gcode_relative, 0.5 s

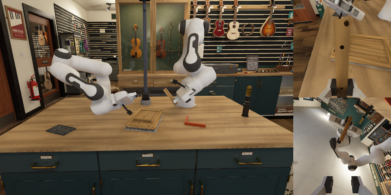R 480 -70 209, 0 94 34, -87 17 -47, 32. L 508 171 181, 0 -80 -61, -100 6 -7, 15. Camera 1476 -18 463, -97 2 -26, 2 100 -1

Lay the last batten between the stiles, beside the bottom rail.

T2 G91 G1 X-4.9 Y-114.2 Z13.2 A-11.0 B-16.2 C-7.5 S0.0
